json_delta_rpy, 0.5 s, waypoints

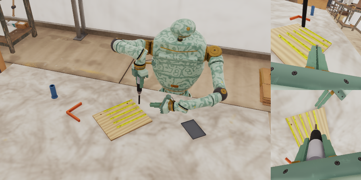R 580 -192 290, 0 0 -100, 72 69 0, 31. L 548 -116 114, -17 -95 -26, -98 18 -1, 2. Base. Camera 1832 58 1240, -77 -17 -61, -22 98 0

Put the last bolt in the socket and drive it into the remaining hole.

{"right": {"position": {"x": -41.6, "y": 55.4, "z": 28.0}, "rotation": {"roll": 0.2, "pitch": 0.2, "yaw": 12.4}, "grip": 0.19}, "left": {"position": {"x": -8.9, "y": -4.1, "z": 11.2}, "rotation": {"roll": -2.9, "pitch": 0.5, "yaw": 0.0}, "grip": 0.00}}
